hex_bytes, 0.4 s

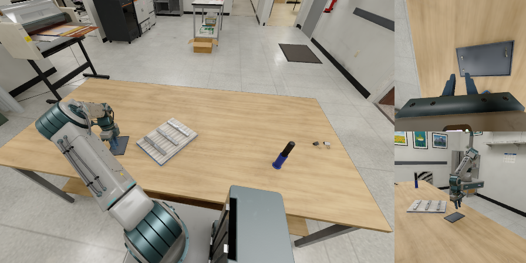R -467 715 561, 1 98 -21, -1 21 98, 22. Base. Head -80 47. Camera 784, 0 73 69, 100 0 0

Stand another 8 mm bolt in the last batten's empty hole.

81183E94980880A7D9CC4800800800800800
